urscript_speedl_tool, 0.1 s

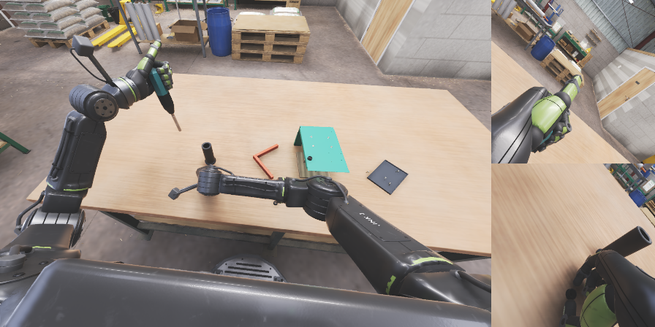R -149 600 321, 0 100 0, -39 0 92, 11, tips 17 28 106, 18 66 108, 6 43 74, -10 40 66, -21 39 59. L -183 235 492, 92 12 37, 38 -2 -93, 0, tips 65 -96 80, 22 -36 65, 5 -34 70, -11 -34 72, -28 -40 76. Base. Head 6 54. Camera 1357, 0 81 59, 100 0 0

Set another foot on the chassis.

speedl(in_tool([0.000, 0.000, 0.015, 0.00, 0.00, 0.00]), a=5) # right
rq_move(224) # right
set_thumb([0.000, 0.000, 0.000]) # right
set_index([0.000, 0.000, 0.000]) # right
set_middle([0.000, 0.000, 0.000]) # right
set_ring([0.000, 0.000, 0.000]) # right
set_little([0.000, 0.000, 0.000]) # right
speedl(in_tool([0.000, 0.000, 0.000, 0.00, 0.00, 0.00]), a=5) # left
rq_move(255) # left
set_thumb([0.000, 0.000, 0.000]) # left
set_index([0.000, 0.000, 0.000]) # left
set_middle([0.000, 0.000, 0.000]) # left
set_ring([0.000, 0.000, 0.000]) # left
set_little([0.000, 0.000, 0.000]) # left
set_base([0.000, 0.000, 0.00])
set_head([0.00, 0.00])
